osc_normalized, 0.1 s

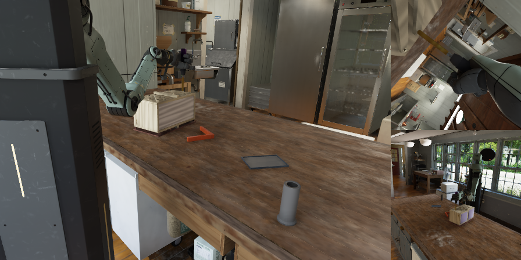R 778 -364 315, 10 -99 -7, 99 10 -6, 0, tips 44 76 123, 27 50 77, 7 48 77, -14 45 71. Base. Camera -622 -312 425, 95 -3 -32, -3 -100 2

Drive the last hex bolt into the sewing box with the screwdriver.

[0.001, 0.007, 0.007, 0.000, 0.000, 0.000, 1.00, 0.000, 0.000, 0.000, 0.000, 0.000, 0.000, 0.000, 0.000, 0.000, 0.000, 0.000, 0.000, 0.000, 0.000, 0.000]
